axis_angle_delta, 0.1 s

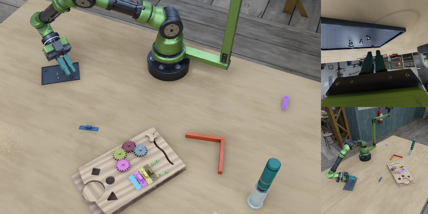R 218 -319 37, 36 73 -59, -90 44 0, 12. Camera 936 397 993, -57 -26 -78, -42 91 0

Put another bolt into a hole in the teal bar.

position: -0.2 -0.3 -1.0; rotation: -0.98 0.10 -0.17 0.1
